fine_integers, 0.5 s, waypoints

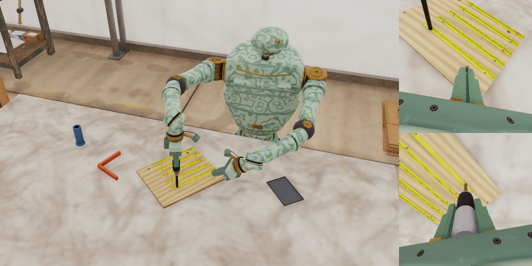R 686 -292 165, 0 0 -100, 97 25 0, 31. L 610 -142 58, -14 -78 -61, -98 21 -4, 2. Base. Camera 1832 58 1240, -77 -17 -61, -22 98 0
68557,-29223,16477,-19181,-24862,-3,3056,61022,-14201,5818,14521,-18395,7599,187,0,0,0

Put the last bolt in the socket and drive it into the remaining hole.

68591,-29241,16061,-19168,-24826,21,2072,61158,-14450,2626,14784,-17976,7465,38,0,-2,-2
